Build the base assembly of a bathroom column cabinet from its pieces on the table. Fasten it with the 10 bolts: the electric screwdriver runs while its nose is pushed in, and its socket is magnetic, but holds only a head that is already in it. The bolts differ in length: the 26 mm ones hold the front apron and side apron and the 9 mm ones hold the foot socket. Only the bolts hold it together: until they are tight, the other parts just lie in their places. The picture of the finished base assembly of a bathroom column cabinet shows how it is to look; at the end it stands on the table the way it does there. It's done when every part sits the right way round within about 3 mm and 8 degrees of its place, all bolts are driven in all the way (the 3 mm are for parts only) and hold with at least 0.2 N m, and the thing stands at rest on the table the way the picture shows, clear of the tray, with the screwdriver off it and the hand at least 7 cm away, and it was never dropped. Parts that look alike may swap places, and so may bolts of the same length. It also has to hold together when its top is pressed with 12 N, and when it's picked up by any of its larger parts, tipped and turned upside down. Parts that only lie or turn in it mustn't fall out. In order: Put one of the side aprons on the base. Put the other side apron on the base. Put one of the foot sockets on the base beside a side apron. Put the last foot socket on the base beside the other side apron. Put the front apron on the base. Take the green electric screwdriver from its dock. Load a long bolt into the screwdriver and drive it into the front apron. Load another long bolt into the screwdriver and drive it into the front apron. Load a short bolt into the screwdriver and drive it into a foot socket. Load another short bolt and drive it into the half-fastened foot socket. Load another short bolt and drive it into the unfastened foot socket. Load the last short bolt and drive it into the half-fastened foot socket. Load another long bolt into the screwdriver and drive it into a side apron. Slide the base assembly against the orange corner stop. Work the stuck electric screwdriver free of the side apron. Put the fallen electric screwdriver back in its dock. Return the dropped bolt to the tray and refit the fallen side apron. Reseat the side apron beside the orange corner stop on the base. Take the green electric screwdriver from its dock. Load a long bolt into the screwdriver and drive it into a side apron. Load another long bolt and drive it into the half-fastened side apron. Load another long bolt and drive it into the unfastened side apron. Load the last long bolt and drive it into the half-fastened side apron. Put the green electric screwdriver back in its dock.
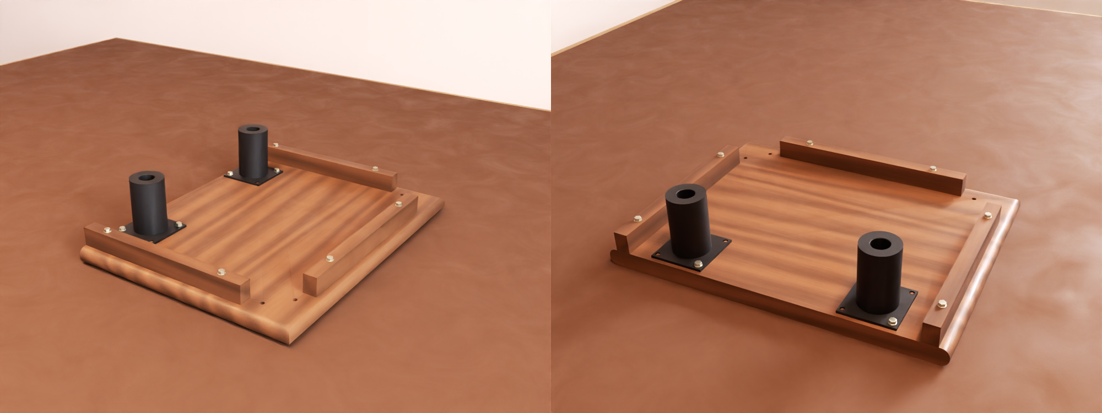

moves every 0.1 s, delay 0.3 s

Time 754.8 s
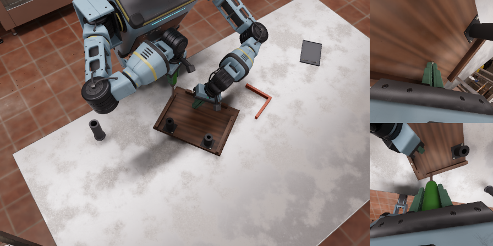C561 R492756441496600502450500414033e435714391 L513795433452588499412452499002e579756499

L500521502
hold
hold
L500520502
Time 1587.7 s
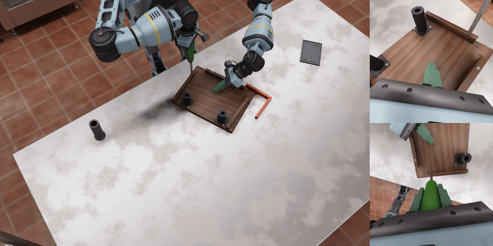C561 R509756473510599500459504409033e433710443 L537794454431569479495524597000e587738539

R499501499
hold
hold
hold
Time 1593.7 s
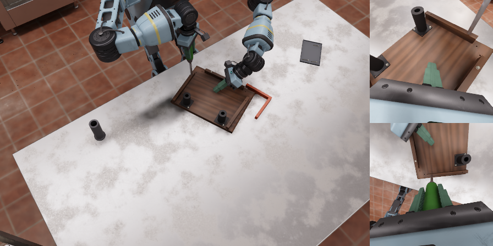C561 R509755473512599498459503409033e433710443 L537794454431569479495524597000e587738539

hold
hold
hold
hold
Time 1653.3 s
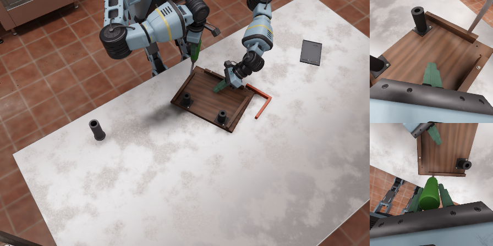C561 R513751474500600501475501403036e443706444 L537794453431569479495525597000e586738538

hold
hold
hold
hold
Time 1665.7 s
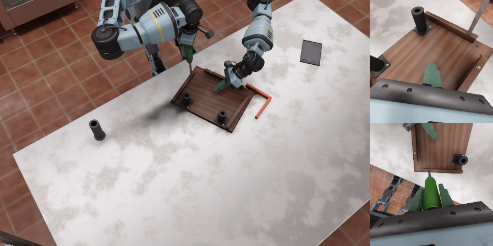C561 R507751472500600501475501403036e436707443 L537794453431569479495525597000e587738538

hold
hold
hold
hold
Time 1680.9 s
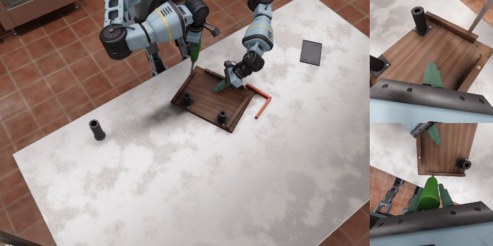C561 R513751474500600501475500403036e443707443 L537794453431569479495525597000e587739538

hold
hold
R501501498500500500530
hold
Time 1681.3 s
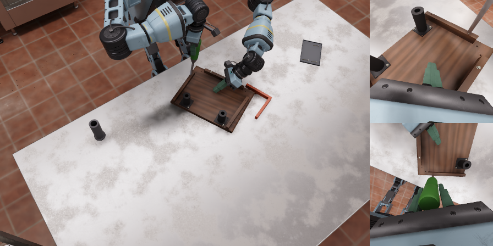C561 R513751474500600501475500403036e443707443 L537794453431569479495525597000e587739538

hold
hold
R501501499
hold
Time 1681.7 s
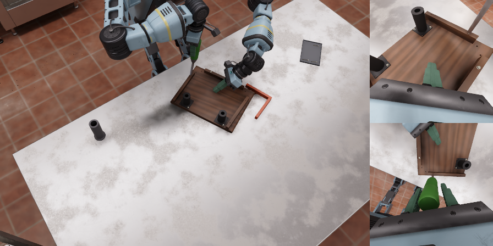C561 R513751474500600500475500403062e443707443 L537794453431569479495525597000e587739538

R501501499501504501500
R501501498501519501500
R502501498500534500500e499495501
R502500498500540500500 Le495503500
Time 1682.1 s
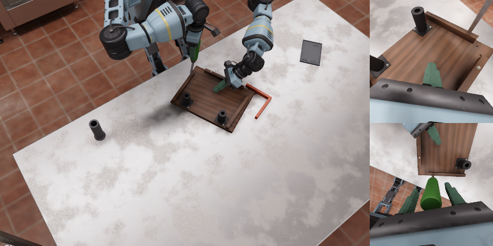C561 R513751475500600501474500403066e443707443 L537794453431569479495525597000e587739538

R501501498500541500500e499496500
R500502499501541500500
R502498498500541499500
R501501499500540500500
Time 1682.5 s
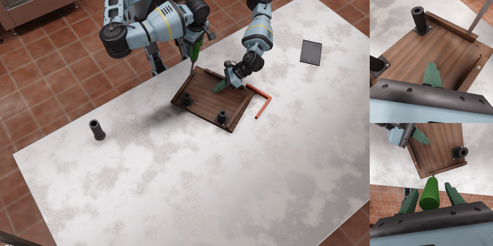C561 R513751474499600501431500428066e444706444 L537794453431569479495525597000e587738538

R501501498500540500500e500495500
R501501498501541500500 Le498506500
R501501498501541500500
R501500497500541500500
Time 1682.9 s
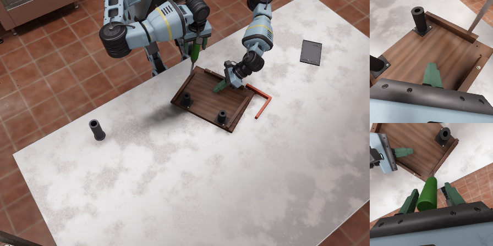C561 R513751474500600501402500482066e443704444 L537794453431569479495525597000e587739538

R501503498500541501500
R501501498500541500500
R501501499500540500500
R501500499500540500500
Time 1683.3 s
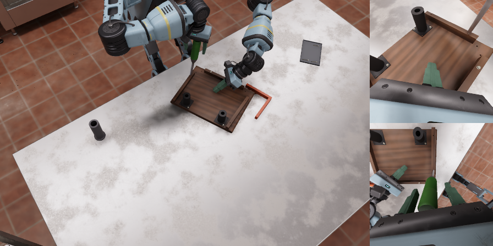C561 R513751474499600501410499544066e443702444 L537794453431569479495525597000e587738538

R501500499500541500500
R500501498500541500500e498494501
R500501498500541500500 Le497504500
R501501499500541500500e499495500
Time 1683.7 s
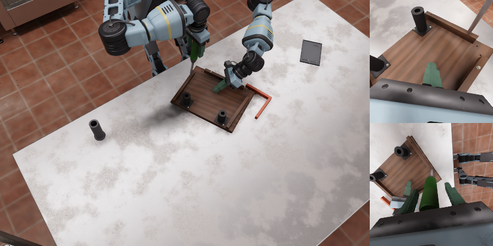C561 R514751474499600501453499588066e443702444 L537794453431569479495525597000e587738538

R501502500501536500500
R502498498500521499500
R500502498500507500500
hold
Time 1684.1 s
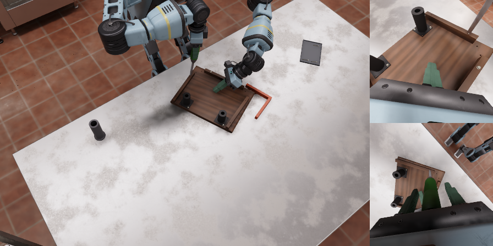C561 R513751474499600501513500599066e443699444 L537794453431569479495525597000e587738538

hold
hold
hold
R501500498500500500470
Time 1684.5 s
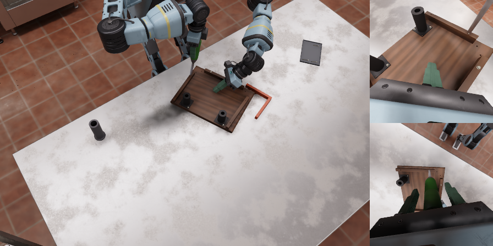C561 R513751474500600500525500597066e443699444 L537794453431569479495525597000e587738538

R500500496
R499500493
R499501494
hold
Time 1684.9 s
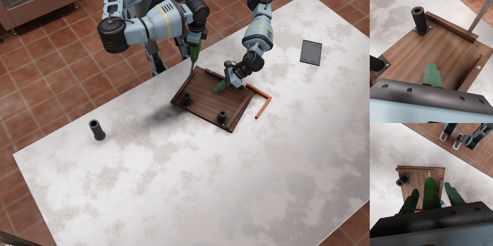C561 R513751474500600500525500597050e442699444 L537794453431569479495525597000e587738538

R502501499
R502501501
R502501503501493501500
R501501504501486501500
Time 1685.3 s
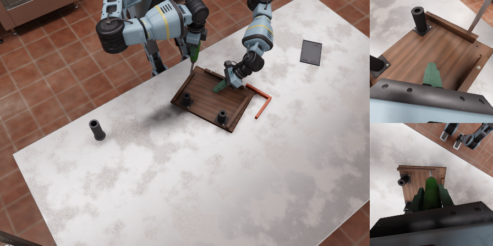C561 R513751473500600500525500597036e442699444 L537794453431569479495525597000e587738538

R501502503500483500500
R500502502500481500500
R500501501500481500500
R500501500500482500500e499499500
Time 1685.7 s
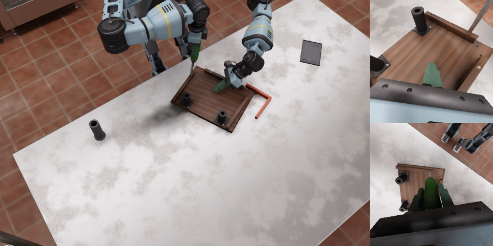C561 R513751475499600501512499599036e443700444 L537794453431569479495525597000e587738538

R499501500501482500500
R499501500501482500500
R498502500500482500500
R499501499500482500500
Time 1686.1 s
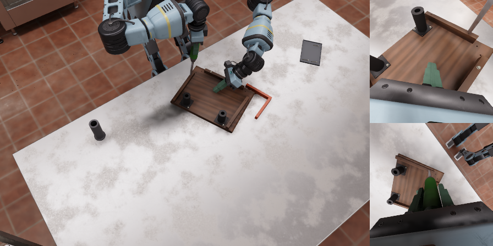C561 R513751475499600500483500599036e443700444 L537794453431569479495525597000e586738538

R499501499500481500500
R499501500501481500500
R499501500501482500500
R498501499500482500500
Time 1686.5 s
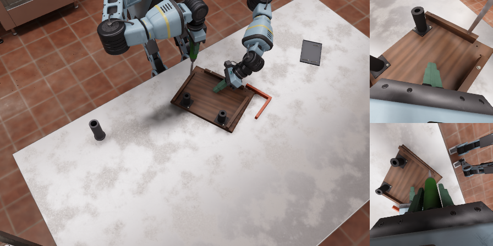C561 R512751476500600500456500590036e442701444 L537794453431569479495525597000e586738538

R498501499500482500500
R499501499500482501500e499498500
R499501499500482501500 Le499507500
R499501499501482500500e498500500
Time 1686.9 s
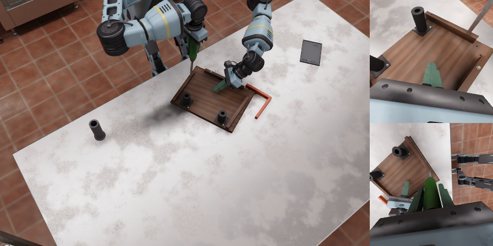C561 R511751476500600500432500573036e441703444 L537794453431569479495525597000e587738538

R498500499501481500500
R498499498500481500500
R497501499500482501500
R498501498500482500500
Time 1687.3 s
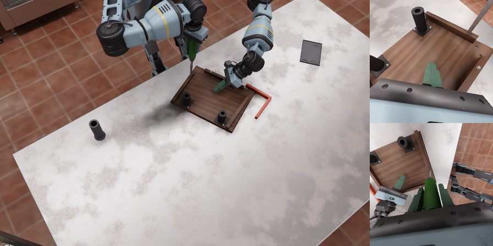C561 R510751476500600501414499551036e441702444 L537794453431569479495525597000e586738538

R498501498501482500500
R497502499501482501500
R498502498500482500500
R497501498500482500500
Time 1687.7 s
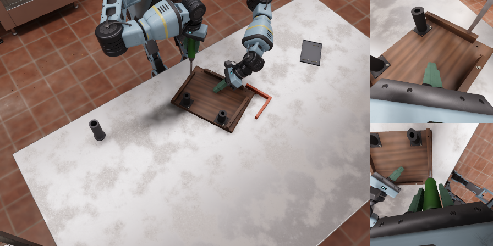C561 R510751476500600500403500525036e440703444 L537794453431569479495525597000e586738538

R497501498500482501500
R498501498500481501500
R498500498501481501500
R497500497501482501500
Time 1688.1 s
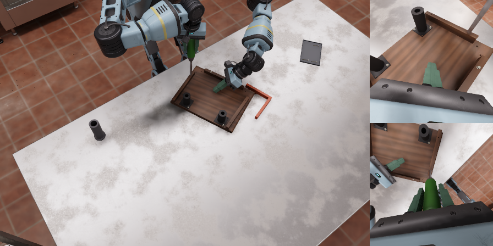C561 R509751476500600501400500497037e439705443 L537794453431569479495525597000e586738538

R497500496500482501500e498498500
R497501496500482501500
R497501496500482501500
R497501495500482501500
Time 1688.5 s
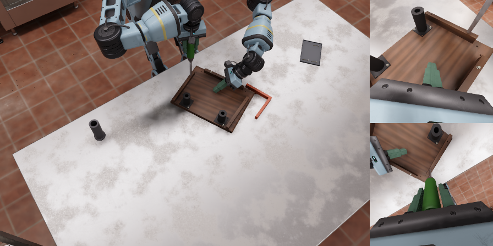C561 R509751475500600501405501469037e438705443 L537794453431569479495525597000e587738538

R497501495500482501500
R497501494500482500500
R498501494500482500500
R499501494500482501500
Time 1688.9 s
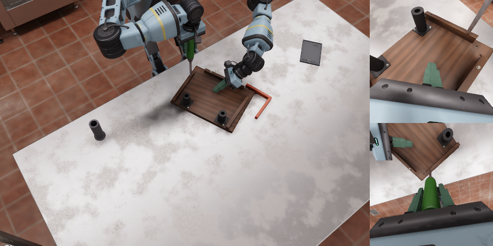C561 R508751475500600501418500443037e438706443 L537794453431569479495525597000e587738538

R499501494500482501500
R499501493500482501500e498498500
R500501493500482500500
R500501494500482500500
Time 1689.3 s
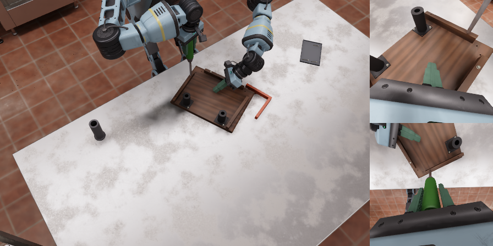C561 R508751474500600501437501422036e437707443 L537794453431569479495525597000e587738538

R500501494500482501500
R500500494499482501500
R501500495499488500500
hold
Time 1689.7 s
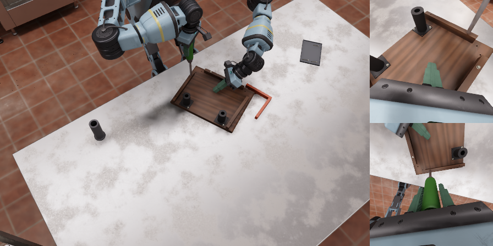C561 R507751473500600502462501408036e437707443 L537794453431569479495525597000e587738538

R501501497
hold
hold
hold
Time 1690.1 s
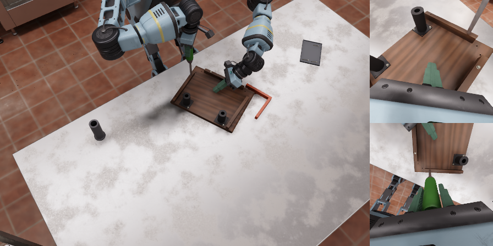C561 R507751472500600501475501403036e437707443 L537794453431569479495525597000e587738538

hold
hold
hold
hold
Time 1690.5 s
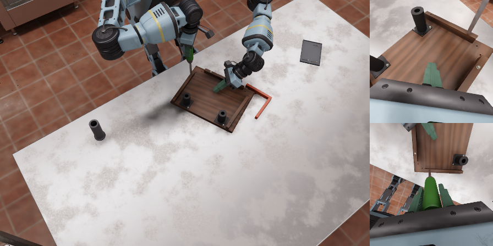C561 R507751472500600501475501403036e437707443 L537794453431569479495525597000e587738538

hold
hold
hold
hold
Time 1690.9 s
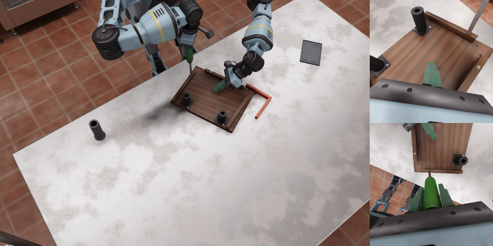C561 R507751472500600501475501403036e437707443 L537794453431569479495525597000e587738538

hold
hold
hold
hold
